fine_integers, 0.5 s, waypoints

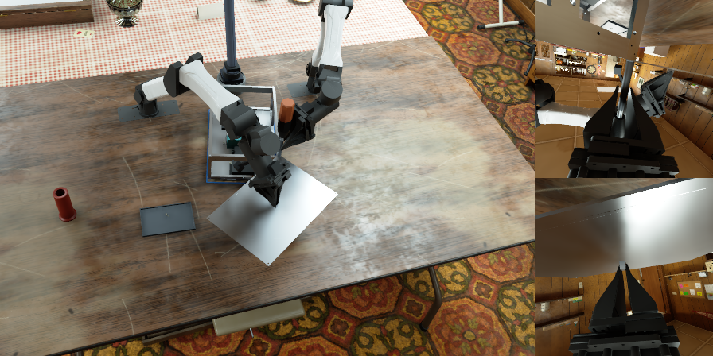R 609 -42 897, 61 40 -68, -56 83 -2, 7. L 443 30 928, 34 -90 -26, 93 36 0, 17. Camera 1401 -410 2071, -58 25 -78, 29 95 9
60862,-4223,89653,-6965,22353,2742,718,44334,3000,92769,10872,15784,-8361,1740

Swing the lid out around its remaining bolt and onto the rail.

60865,-4218,89654,-6971,22347,2750,0,44422,2910,92614,13050,14676,-9826,1739
